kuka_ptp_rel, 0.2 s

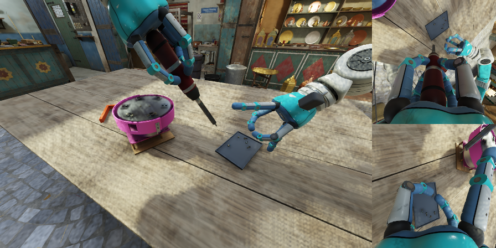R joints 55 55 -71 97 115 -46 25, 424 -125 113, -9 72 -69, 99 12 -1, 7, tips 0 -10 112, 95 0 109, 0 11 111, -95 0 110. L joints 81 56 -76 119 -85 48 57, 397 53 260, 5 -58 -81, 93 -27 25, 23, tips 0 18 122, 20 0 122, 0 -18 122, -16 0 122. Torso joints 473. Base. Head 7 37. Camera 163 11 321, 80 10 -60, 13 -99 0

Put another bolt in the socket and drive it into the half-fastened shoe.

R: PTP_REL {A1 7.82, A2 -4.01, A3 -6.53, A4 -3.86, A5 -12.04, A6 -5.04, A7 -2.60}
R: GRIP(7.6)
L: PTP_REL {A1 5.47, A2 -1.40, A3 -0.27, A4 -7.24, A5 6.17, A6 10.57, A7 -4.41}
L: GRIP(7.7)
